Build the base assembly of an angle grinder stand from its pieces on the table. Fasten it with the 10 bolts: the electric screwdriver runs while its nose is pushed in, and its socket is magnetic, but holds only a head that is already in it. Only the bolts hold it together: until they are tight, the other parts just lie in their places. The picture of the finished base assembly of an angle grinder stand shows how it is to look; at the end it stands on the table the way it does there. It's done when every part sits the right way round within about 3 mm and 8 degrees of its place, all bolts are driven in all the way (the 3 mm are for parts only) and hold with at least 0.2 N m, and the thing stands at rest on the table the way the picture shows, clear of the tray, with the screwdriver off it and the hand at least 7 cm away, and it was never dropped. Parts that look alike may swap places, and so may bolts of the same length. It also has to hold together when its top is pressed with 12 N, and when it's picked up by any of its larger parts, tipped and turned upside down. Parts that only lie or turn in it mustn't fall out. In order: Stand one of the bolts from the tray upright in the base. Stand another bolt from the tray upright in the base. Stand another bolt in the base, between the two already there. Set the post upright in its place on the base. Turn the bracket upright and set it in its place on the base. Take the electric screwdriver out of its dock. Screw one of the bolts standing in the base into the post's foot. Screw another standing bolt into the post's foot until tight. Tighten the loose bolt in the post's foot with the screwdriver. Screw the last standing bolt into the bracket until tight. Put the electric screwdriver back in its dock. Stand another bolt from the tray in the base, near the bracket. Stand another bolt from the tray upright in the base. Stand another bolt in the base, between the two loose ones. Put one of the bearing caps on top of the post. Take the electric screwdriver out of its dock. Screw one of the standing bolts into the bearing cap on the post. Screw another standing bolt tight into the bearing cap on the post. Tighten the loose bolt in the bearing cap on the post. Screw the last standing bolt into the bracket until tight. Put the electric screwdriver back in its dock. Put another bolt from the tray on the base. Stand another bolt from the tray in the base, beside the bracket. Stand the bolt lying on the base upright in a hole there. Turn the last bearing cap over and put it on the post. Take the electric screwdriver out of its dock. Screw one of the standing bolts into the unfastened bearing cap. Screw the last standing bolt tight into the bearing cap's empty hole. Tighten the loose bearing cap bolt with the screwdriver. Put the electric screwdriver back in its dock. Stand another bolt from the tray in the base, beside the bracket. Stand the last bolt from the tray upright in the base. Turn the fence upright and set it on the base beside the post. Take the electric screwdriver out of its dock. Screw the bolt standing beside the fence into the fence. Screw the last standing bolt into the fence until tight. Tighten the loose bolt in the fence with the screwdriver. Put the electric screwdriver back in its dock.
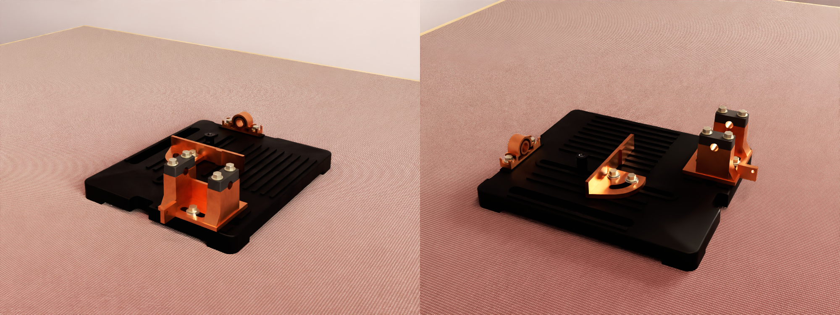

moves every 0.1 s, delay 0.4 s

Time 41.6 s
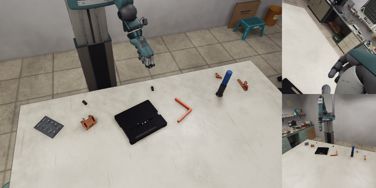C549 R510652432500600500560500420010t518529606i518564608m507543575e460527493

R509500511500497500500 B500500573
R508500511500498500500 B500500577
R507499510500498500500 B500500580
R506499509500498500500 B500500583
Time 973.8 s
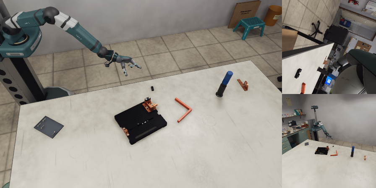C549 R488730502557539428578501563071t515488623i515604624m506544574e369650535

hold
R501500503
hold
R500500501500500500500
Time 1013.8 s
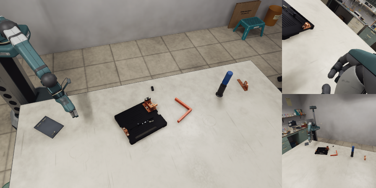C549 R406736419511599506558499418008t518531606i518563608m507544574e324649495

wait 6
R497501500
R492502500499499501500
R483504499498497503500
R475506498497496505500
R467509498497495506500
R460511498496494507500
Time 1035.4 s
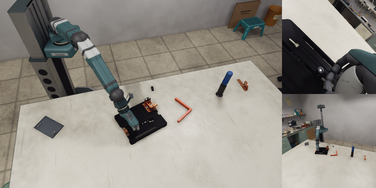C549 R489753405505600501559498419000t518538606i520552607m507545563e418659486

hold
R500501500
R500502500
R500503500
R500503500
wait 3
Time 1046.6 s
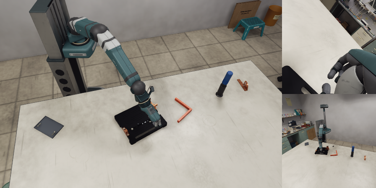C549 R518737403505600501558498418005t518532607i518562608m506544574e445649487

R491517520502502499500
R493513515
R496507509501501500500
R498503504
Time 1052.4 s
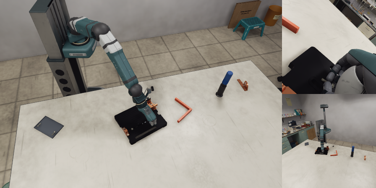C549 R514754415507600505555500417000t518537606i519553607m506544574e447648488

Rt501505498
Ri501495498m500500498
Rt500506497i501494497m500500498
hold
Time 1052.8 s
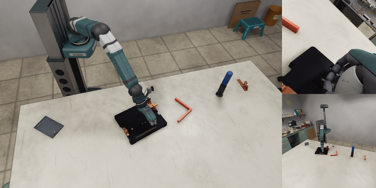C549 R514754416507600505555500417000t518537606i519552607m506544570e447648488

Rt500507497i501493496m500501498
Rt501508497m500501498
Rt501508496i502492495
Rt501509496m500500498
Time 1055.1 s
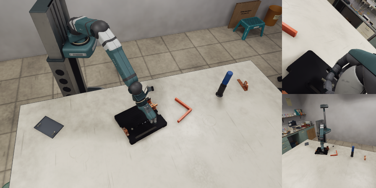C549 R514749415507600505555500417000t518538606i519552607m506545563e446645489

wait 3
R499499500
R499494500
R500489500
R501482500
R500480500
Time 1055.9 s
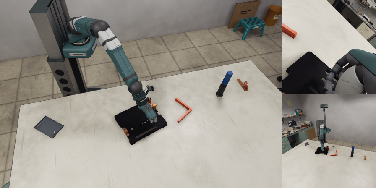C549 R514749415507600505555500417000t518538606i519552607m506545563e446645490

R500481500
R500486500
R500493500
hold
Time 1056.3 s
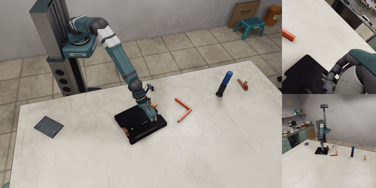C549 R514742415507600505555500417000t518538606i519552607m506545563e445641491

Ri502490494
hold
Rt500509496
hold
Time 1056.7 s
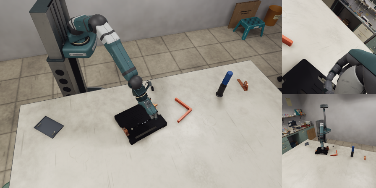C549 R514739415507600505555500417000t518538606i519552607m506545563e444639492

hold
R502500502 B500500505
R507500507500499500500 B500500517
R515500516500497500500 B500500527
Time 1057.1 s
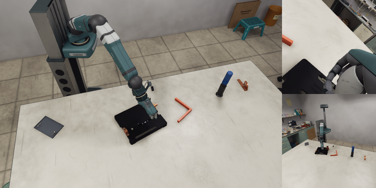C549 R514739415507600505555500417000t518538606i519552608m506545563e444639492

R517499519500496500500 B500500527
R507499509i502490493 B501500514
R494500492500501500500 B509500504
R486500482500504500500 B523500499
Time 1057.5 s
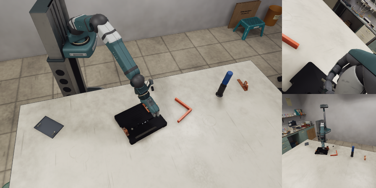C549 R523739424507600506560500420000t518538606i519552608m506545563e448638495

R490501485 B539500500
R495502492 B551500500
R498501497500501500500 B558500500
B560500500
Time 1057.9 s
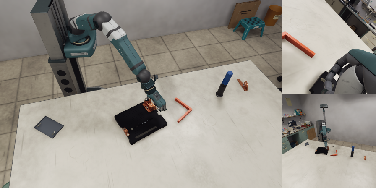C549 R528739427507600506562500421000t518538606i520552608m506545563e453638497

B557500500
B549500500
B536500500
R498499500 B521500500
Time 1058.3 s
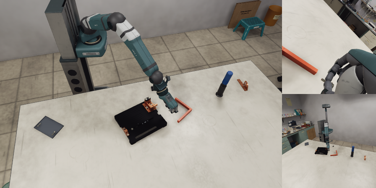C549 R553739426507600505561500420000t517538606i520552608m506545563e474639497

hold
hold
Rt501509496
hold
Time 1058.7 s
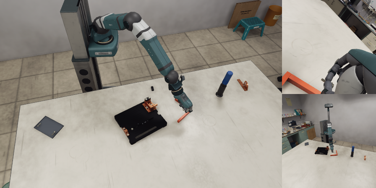C549 R566739427506600505560500420000t517538606i520552608m506545563e490639498

hold
hold
hold
hold
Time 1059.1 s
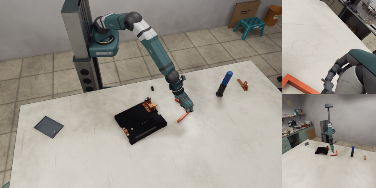C549 R565739427507600505560500420000t517538606i520552608m506545563e490638498

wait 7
R498500499
R493501498499500500500
R485502496498501500500
R477504494497501500500t502508495
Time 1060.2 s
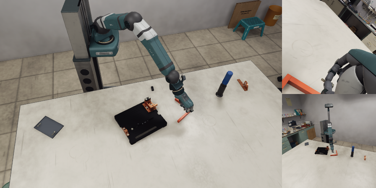C549 R565739427507600505560500420000t518538606i520552608m506545563e490638498

R469506492496501500500
R462507490495502500500
R457508489494502500500
R456509490494502500500
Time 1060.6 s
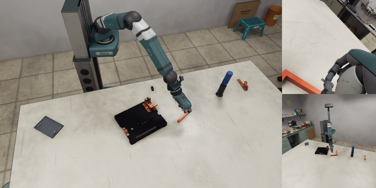C549 R560740425507600503560498420000t518538606i520552608m506545563e488636498

R456510492494502501500
R455509493494502501500
R455509495494503501500
R456508496494503501500
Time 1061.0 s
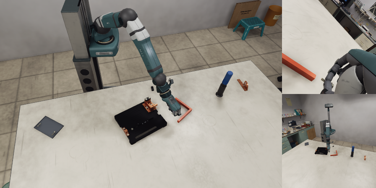C549 R543743421507600495558492419000t518538606i520552608m506545563e482632496

R460507498495502501500
R464507499495502502500
R472507500496502501500
R481505499t501509496
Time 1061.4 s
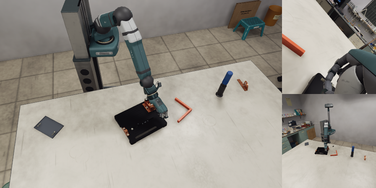C549 R526747419506599486555485418000t518538606i520552608m506545563e475629493

R489503499499501501500
hold
hold
hold
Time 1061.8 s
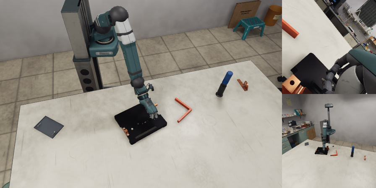C549 R514749419505598480553481417000t518538606i520552608m506545563e471628492

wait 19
R501502500502500501500
R501503500504500503500
R501505499507499504500
R501507500509500505500
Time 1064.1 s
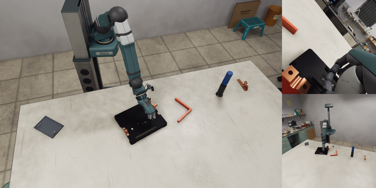C549 R513750418504598480553481417000t518538606i520552608m506545563e470628492

R501506500509500505500
R501504500506500504500
R501501500503500502500
R500500500
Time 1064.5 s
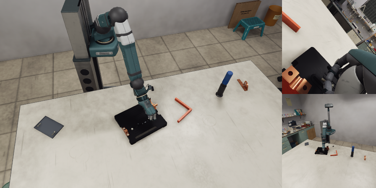C549 R513752419498600491554493416000t518538606i520552608m506545563e471629491

hold
hold
hold
Ri502490492
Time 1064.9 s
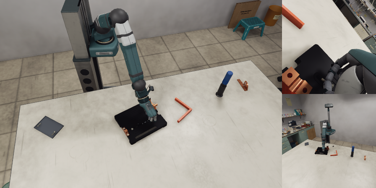C549 R513753419496600495554498416000t518538606i520552608m506545563e471630490

hold
hold
Rt502509496
hold
hold
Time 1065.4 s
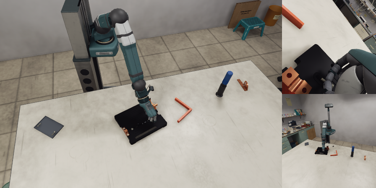C549 R513753419496600495554498416000t518538606i519552608m506545563e471630490

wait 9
R500501500499498501500
R500502500499497502500t501509496
R500503500
R500503500
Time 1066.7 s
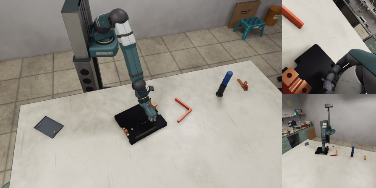C549 R513753419496600495554498416000t518538607i519552608m506545563e471630490

hold
R500501500
hold
hold
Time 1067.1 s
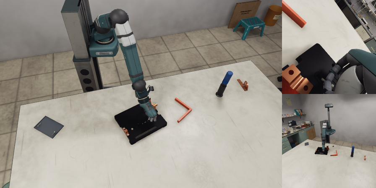C549 R513754419494600494557498418000t518538607i519552608m506545563e472631490

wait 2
Rt501508496i502491493
Rt500504498i501495497
Rt500499500i500501500
Rt500497500i499502500
Rt500495500i499505500
Rt500491501i499511500m500500502
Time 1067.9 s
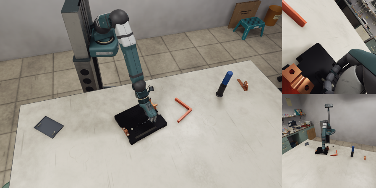C549 R513754419494600494557498418000t518538606i519552608m506545563e472631490

Rt500496500i499512500m500497504
Ri499508500m500498508
Ri500502500m500499507
Ri500499500m500501506
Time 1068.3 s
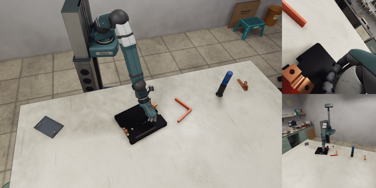C549 R513754419494600494557498418003t518533607i519557608m506545563e472631490

Ri500498500m500501504
hold
hold
Rt499500500
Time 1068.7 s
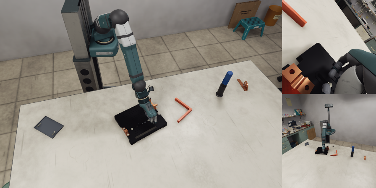C549 R513754419494600494557498418007t518531606i518564608m506543571e472631490

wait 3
R500499500
R500496500
R500491500
R499486500
R499484500
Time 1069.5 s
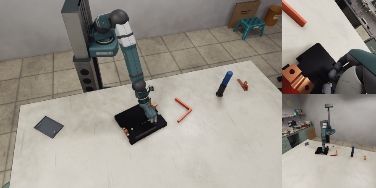C549 R513754419494600494557498418007t517531606i518563608m506543574e472631490

R500486500
R500491500
R500496501
R500499500
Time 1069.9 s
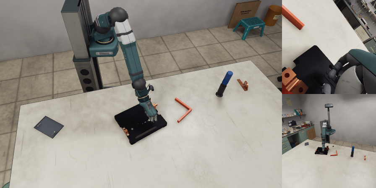C549 R513749419494600494557498418007t517531606i518563608m506543574e471628492

hold
hold
hold
hold
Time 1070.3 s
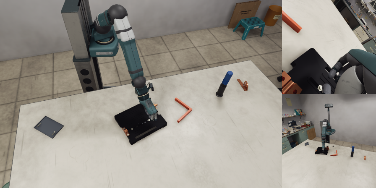C549 R513747419494600494557498418007t517531606i518563608m506543574e470626493

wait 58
Rt500498503i499503505
Rt501489512i498514514
Rt502472518i497530517
Rt499465514i499534511
Rt498470506i500527502
Rt497482499i501514498
Rt498491498
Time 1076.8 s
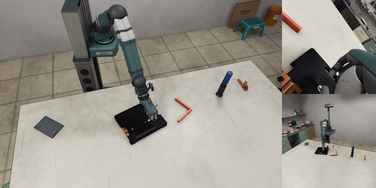C549 R513747419494600494557498418025t518521618i515577622m506543574e470626493

hold
hold
hold
hold
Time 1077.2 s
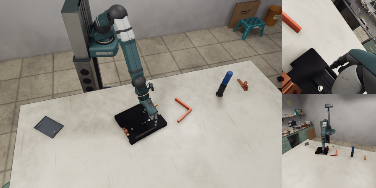C549 R513747419494600494557498418069t516490624i515605624m506543574e470626493

hold
Rt500502501i500498501
R500498500
R500497500t500506501i500494501
R500494501t500510503i500490503
R500491501t500522503i500479503m500500497
R500487501t501532502i501468502
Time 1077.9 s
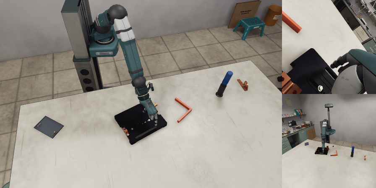C549 R513747419494600494557498418070t515489623i516604624m506543574e470626493

R500485500t502537498i502464498m500500497
R500485500t501524497i501477497m500500497
R500486500t499500499i498503499m500500502
R500490500t499486499i498515499m500500502
